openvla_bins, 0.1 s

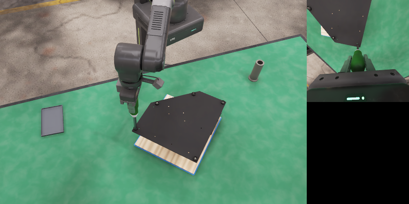R -67 9 934, 0 58 82, -20 80 -57, 36. Camera 1057, 0 -58 -81

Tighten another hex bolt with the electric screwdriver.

128 126 125 128 128 128 61
